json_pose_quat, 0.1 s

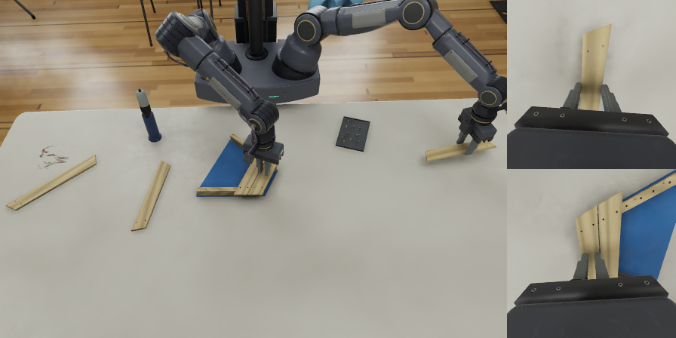R 515 19 56, 0 0 -100, -40 -92 0, 12. L 433 665 52, 0 0 -100, 98 21 0, 38. Base. Camera 1290 19 1011, -63 -3 -77, 0 100 -4
{"right": {"position": [0.515, 0.019, 0.056], "rotation": [0.002, 0.979, -0.205, 0.001], "gripper": 0.012}, "left": {"position": [0.433, 0.665, 0.052], "rotation": [0.002, -0.628, -0.778, 0.001], "gripper": 0.038}, "base": [0.000, 0.000, 0.000]}

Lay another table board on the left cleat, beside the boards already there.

{"right": {"position": [0.515, 0.019, 0.066]}, "left": {"position": [0.433, 0.664, 0.082], "gripper": 0.032}}
